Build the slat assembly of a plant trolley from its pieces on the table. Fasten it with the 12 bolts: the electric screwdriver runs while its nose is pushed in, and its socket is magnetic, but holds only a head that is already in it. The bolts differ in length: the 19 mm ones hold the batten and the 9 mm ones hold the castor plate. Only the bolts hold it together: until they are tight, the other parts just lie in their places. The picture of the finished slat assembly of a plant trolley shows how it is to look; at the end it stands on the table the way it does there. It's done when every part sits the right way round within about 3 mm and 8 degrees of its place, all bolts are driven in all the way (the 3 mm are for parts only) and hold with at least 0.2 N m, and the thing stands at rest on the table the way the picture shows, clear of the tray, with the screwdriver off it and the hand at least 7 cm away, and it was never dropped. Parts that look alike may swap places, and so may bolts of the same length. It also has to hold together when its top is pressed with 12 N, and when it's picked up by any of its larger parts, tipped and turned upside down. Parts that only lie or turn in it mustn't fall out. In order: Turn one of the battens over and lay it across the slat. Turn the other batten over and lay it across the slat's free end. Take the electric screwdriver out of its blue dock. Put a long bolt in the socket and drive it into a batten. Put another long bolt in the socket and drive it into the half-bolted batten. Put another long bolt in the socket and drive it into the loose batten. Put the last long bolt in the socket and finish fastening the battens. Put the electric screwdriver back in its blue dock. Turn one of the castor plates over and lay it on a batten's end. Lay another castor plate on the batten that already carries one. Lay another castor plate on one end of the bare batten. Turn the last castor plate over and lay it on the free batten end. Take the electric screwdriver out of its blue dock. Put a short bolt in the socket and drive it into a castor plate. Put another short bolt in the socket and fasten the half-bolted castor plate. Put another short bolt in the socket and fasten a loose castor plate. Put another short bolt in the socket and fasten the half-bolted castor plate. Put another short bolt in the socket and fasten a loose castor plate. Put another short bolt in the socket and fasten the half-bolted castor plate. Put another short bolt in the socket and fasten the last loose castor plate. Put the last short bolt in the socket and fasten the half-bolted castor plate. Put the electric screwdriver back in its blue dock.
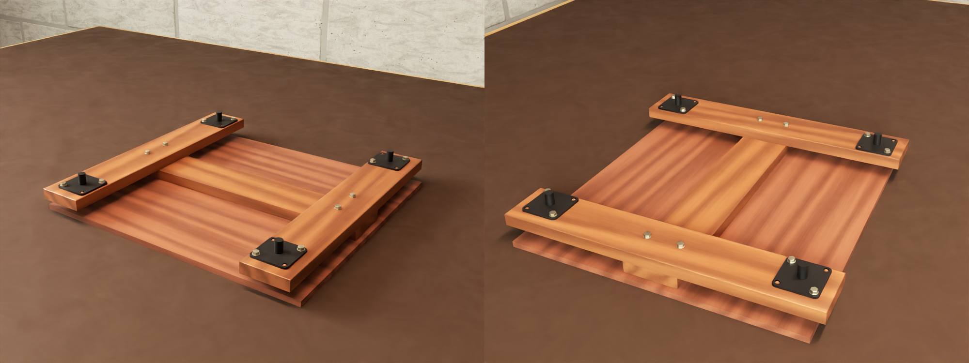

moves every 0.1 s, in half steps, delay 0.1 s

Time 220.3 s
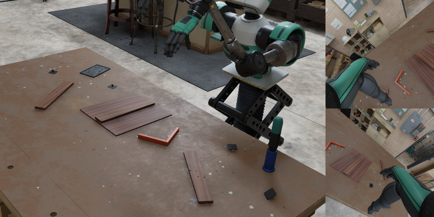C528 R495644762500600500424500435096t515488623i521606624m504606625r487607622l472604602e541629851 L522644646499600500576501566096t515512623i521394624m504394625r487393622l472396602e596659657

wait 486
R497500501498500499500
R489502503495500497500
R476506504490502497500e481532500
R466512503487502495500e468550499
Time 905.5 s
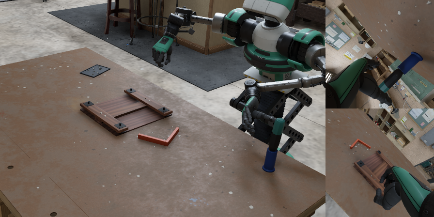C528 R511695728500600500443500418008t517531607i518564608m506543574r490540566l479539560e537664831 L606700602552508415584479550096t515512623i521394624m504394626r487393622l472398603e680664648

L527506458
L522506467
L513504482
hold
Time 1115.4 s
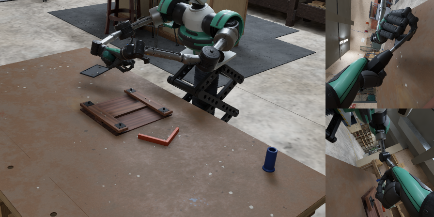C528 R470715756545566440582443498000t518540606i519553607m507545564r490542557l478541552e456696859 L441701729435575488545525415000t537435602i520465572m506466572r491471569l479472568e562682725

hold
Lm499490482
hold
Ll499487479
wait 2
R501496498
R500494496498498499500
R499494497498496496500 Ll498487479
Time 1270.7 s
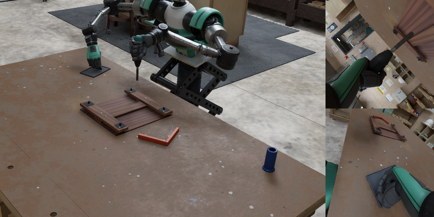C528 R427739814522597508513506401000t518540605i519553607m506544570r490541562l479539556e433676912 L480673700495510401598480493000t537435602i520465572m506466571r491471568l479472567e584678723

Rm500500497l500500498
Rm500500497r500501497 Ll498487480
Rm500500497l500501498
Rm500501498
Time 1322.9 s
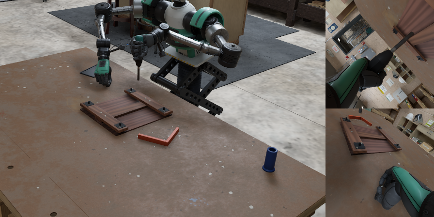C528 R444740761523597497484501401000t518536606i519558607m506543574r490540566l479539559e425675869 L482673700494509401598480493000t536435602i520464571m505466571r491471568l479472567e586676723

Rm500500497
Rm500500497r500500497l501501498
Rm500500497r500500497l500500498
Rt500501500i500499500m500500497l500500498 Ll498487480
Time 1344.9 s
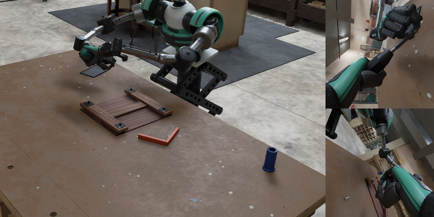C528 R445716760538571440585447491000t518541606i519554607m506544564r490542558l479541552e429692867 L416702733435575487546526415000t537435602i520464571m505466571r491471568l479472567e535687733

R496498500498498499500
R496496500499498497500 Lm500490484
R498496499498496496500
hold
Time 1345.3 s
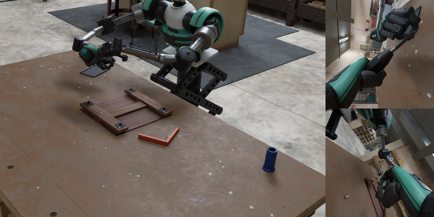C528 R444716760540570440584446493000t518541606i519554607m506544564r490542558l479541552e430692866 L416702733435575487546526415000t537435602i520464571m505466571r491471568l479472567e535687733

hold
R502498501
hold
hold
Ll499487480
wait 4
R501498503
R501496503 Lm500490484
hold
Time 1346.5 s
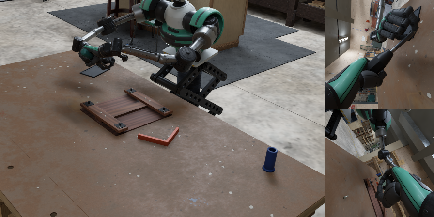C528 R444716760541569440584445495000t518541606i519554607m506544564r490542558l479541552e430693865 L416702733435575487546526415000t537435602i520464571m505466571r491471568l479472567e535687733

Ll498488480
Lt497495497
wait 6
Lt497496498
hold
R503500499 Lr498489483
R505500499
hold
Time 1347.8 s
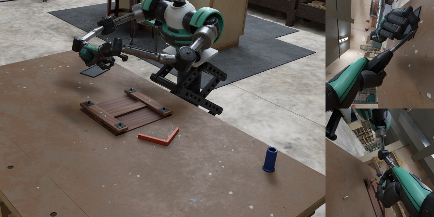C528 R444716760541569440584445495000t518541606i519554607m506544564r490542558l479541552e430693865 L416702733435575487546526415000t536435602i520464571m505466571r491471568l479472567e535687733

hold
Ll499487480
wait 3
Lt498496498
hold
hold
R500498500 Lr499489482
R497496498 Lm500490483l498488480
R498494496
R499494497498496496500
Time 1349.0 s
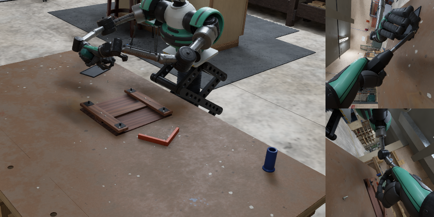C528 R444716760541569440584445495000t518541606i519554607m506544564r490542558l479541552e430693864 L416702733435575487546526415000t537435602i520464571m505466571r491471568l479472567e535687733

R501496498497498498500
R501498498504506505500e500508507
R502498501507508509500
R502496501505502503500 L502496504
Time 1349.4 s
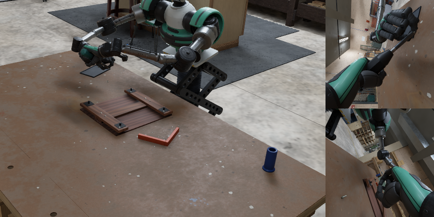C528 R444715759541569440584445494000t518541606i519554607m506544564r490542558l479541552e430693864 L415701733435575488546526415000t537435602i520464571m505466571r491471568l479472567e535687732

R501496503504496498500
R501500503
R503502502
R503502502
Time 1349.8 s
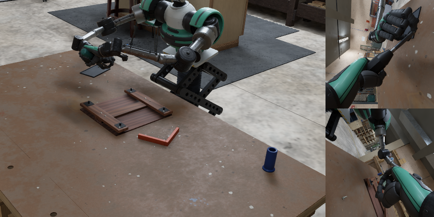C528 R444715760540571442584446493000t518541606i519554607m506544564r490542558l479541552e430693864 L416701733435575488546526415000t537435602i520464571m506466571r491471568l479472567e535687732

R504502505
R503502507 Lm500490484
R503504507
hold
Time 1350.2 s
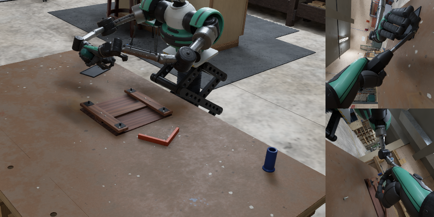C528 R444716760540571442584446493000t518541606i519554607m506544564r490542558l479541552e430694864 L416701733435575488546526415000t537435602i520464571m506466571r491471568l479472567e535687732

R502502504 Ll499487479
hold
hold
hold
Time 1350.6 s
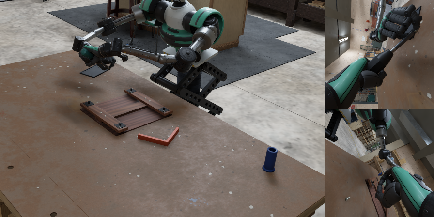C528 R445717761541571442584446493000t518541606i519554607m506544564r490542558l479541552e430694865 L416701733435575487546526415000t536435602i520464571m506466571r491471568l479472567e535687732

Lr499489483
hold
hold
Ll498487480
hold
hold
hold
hold
Ll499487480
Li501491480
hold
Ll498487480
hold
Lt497495498
hold
hold
Lt497495497
hold
Lm500489484
hold
hold
hold
Li502492481
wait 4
Lt498495497
R500496500
R498494499
R498492496
R500494496
hold
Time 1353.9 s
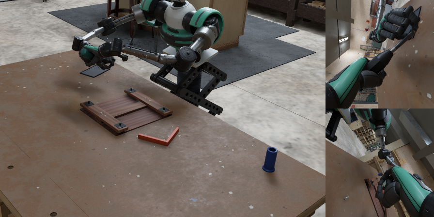C528 R444716760541571442584446493000t518541606i519554607m506544564r490542558l479541552e430694864 L416701733435575487546526415000t537435602i520464571m506466571r491471568l479472567e535687732

R500498500
R500498500
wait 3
Lm499489485r498489482
Lt497495496l498487481
hold
hold
R501498503
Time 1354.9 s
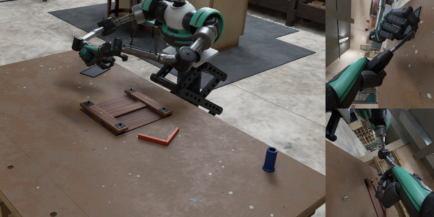C528 R444715760541571442584446493000t518541606i519554607m506544564r490542558l479541552e430694864 L416701733435575487546526415000t536434601i520464571m505466571r491471568l479472567e535687732

Lt498496498
hold
Lm500489484
hold
Lt498496498
hold
Lt497496499r499489483
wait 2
Ll498487480
R500496500
R499496497
R500496496498498496500 Lm500490484
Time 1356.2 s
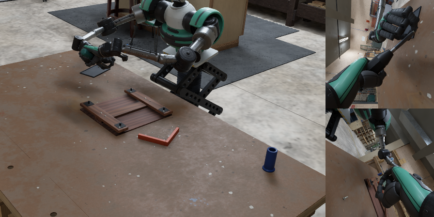C528 R444715760541571442584446493000t518541606i519554607m506544564r490542558l479541552e430694864 L416701733435575487546526415000t536435602i520464571m505466571r491471568l479472567e535687732

R499498497495492492500
R498498499493490489500
R498498499491488488500 Lt498495497
R499498502494494494500
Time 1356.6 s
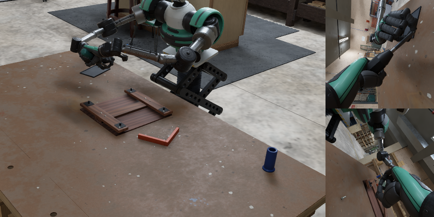C528 R444715759545568442582443497000t518541606i519554607m506544564r490542558l479541552e431694861 L416701733435575487546526415000t536435602i520464571m505466571r491471568l479472567e535687732

R502498501503504507500e502508508
R502496501510514515500 Ll499487480
R503496502511516516500
R503496502511516516500
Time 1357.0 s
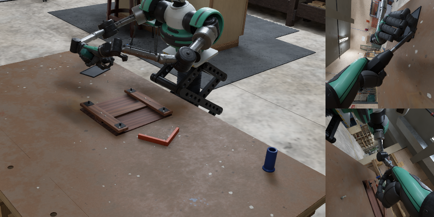C528 R444715759544568442582444496000t518541606i519554607m506544564r490542558l479541552e432696861 L416702733435575488546526415000t537435602i520464571m505466571r491471568l479472567e535687732

R502498501511516516500
hold
R499496502498498499500
R499498502493492491500 Lm501490484
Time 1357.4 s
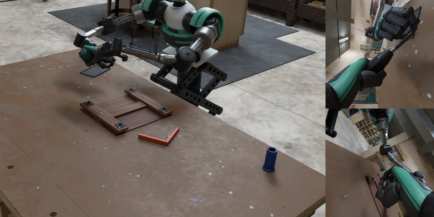C528 R443715759531576443587453484000t518541606i519554607m506544564r490542558l479541552e430694866 L416701733435575488546526415000t537435602i520464571m505466571r491471568l479472567e535687732

R500498500491488488500
R500498500495490490500 Lt497495496l498487480
R502500501
R502500504
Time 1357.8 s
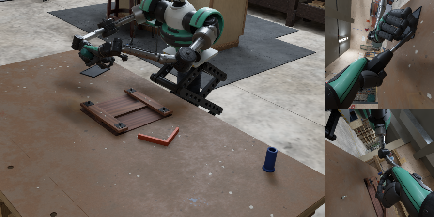C528 R444715759540571442584446492000t518541606i519554607m506544564r490542558l479541552e431695863 L416701733435575488547526415000t537435602i520464571m506466571r491471568l479472567e535687732

R503502507 Lm500490484
R503504507
R503504507 Lt498496498
R503502507
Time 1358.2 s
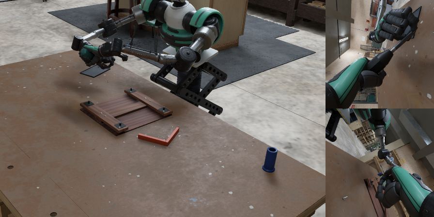C528 R444715760541571442584446493000t518541606i519554607m506544564r490542558l479541552e431696863 L416702733435575487547526415000t536434601i520464571m506466571r491471568l479472567e535687732

R504502505t501502499 Lt498496499m499490484r499489482
Rt500502499
R502500501
hold
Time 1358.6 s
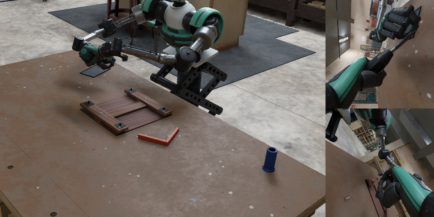C528 R444716761541571443584446492000t518542605i519553607m506544564r490542558l479541552e431696864 L416701733435575487546526415000t537435602i520464571m505466571r491471568l479472567e535687732

hold
hold
hold
hold
hold
hold
Lt497495497
hold
hold
Lm500490484
hold
hold
Ll498488480
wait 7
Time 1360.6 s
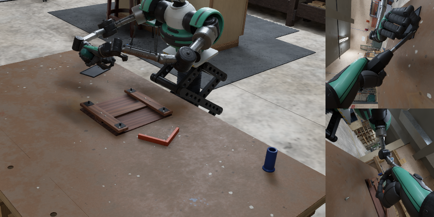C528 R444716761541571443584446493000t518542605i519553607m506544564r490542558l479541552e431696864 L416701733435575487546526415000t537435602i520464571m505466571r491471568l479472567e535687732

hold
hold
hold
Ll499487480
hold
hold
Lr498489483
hold
hold
Lt497495497
Ll498488480
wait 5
Lr499489483
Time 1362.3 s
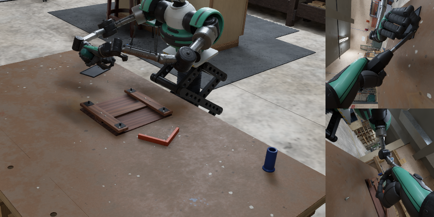C528 R444716761541571443584446493000t518542605i519553607m506544564r490542558l479541552e431696864 L416701733435575487546526415000t536435602i520464571m505466571r491471568l479472567e535687732

hold
hold
hold
hold
Ll499487480
hold
Lt498496497
hold
hold
hold
hold
hold
Ll498488480
hold
Lt498496499
hold
hold
hold
hold
hold
Lt497495497
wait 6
Lr499489482
hold
hold
hold
Lt498495497
hold
R505504508t500501499i500498499m500500501 L501490491m501490484l499487480
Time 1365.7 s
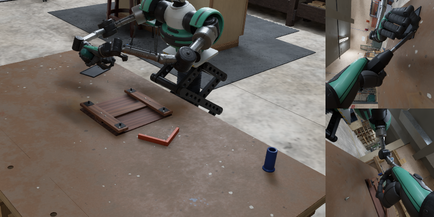C528 R444716761541571443584446493000t518542605i519553607m506544564r490542558l479541552e431696864 L416701733435575487546526415000t537435602i520464571m505466571r491471568l479472567e535687732

R510514518t500498500i500501500m500498503r500498503l500500502 L498478476498498499500
R504518521504510498500t500496501i500504501m500499507r500499503l500499503 L506472455491490499500i501491481
R489510514508526495500t500495501i499505501m500500505r500498507l501498506 L523478439484482500500
R475504511511540493500m500500503l500498505 L541482424478478501500m500490484
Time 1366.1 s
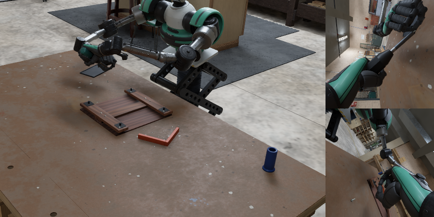C528 R445719763540571442583446490000t518540605i519554607m507543568r490541560l478541554e431698868 L416699728435575484549524416000t537435602i520464571m506466571r491471568l479472567e535685732

R468504511514550492500m500500502r500499504l500499504 L551482414476474502500t497495497
R466504514517554491500m500500502r500500502e496486572 L554484411474472501500e563486473
R464502513517554491500m500500502 L552490413474474501500
R464502513515554490500m500500502 L552490413474474501500m499490484
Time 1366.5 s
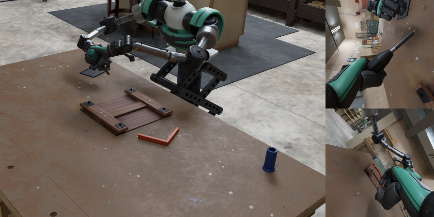C528 R437720766521577440569444453000t518536606i518558608m507543572r490540566l479539560e431697882 L427695707440567456565509424000t536435602i519464571m506466571r491471568l479472567e546683726

R465506512517554491500 L550492409474472501500
R463504511517554491500e492456544 L549486410474472501500e545484487
R464502509516554493500 L550482413474474501500l498488480
R468502511514548492500e487436525 L545480425476476502500
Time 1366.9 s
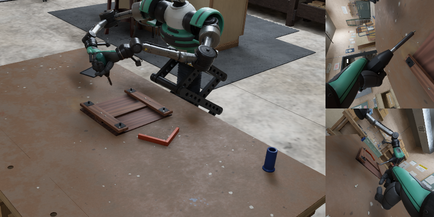C528 R428722768503583445541449424000t518536606i518558608m507543574r490540566l479539560e430691893 L437693687450556434578496438000t536435602i519464571m505466571r491471568l479472567e557681723

R475502511511540493500 L538486437481478500500
R477502512510536495500 L531488444484482500500
R481502512510536495500e494456506 L530488446484482500500r498489483
R484500511511538493500 L531488444483482501500
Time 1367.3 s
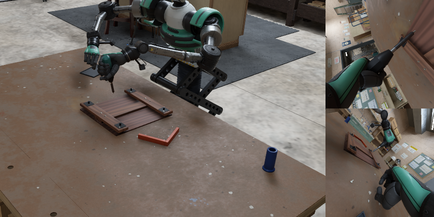C528 R422723770492588453514454412000t518536606i518558608m507543574r490540566l479539560e427679897 L445690673461544420587489451000t536435602i519464571m505466571r491471568l479472567e562679722

R484498511513538494500 L532488442481480500500
R484502516514544492500 L537488431478478501500m500490484
R483502520512550491500 L542486418477476503500
R484502527507554488500 L550486409476474502500i502492481
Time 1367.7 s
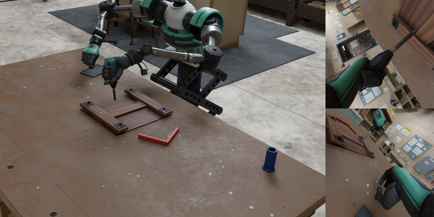C528 R419723774485592465485463408000t518536606i518558608m507543574r490540566l479539560e427678897 L453688658473531409593483467000t536435602i519464571m505466571r491471568l479472567e565680722

R484502535502556485500e504510509 L556486407474472501500
R490504543499556483500 L551492419476474502500r499489483
R497504547497554482500 L542500434480478502500
R506506552497554482500 L527510458487486502500
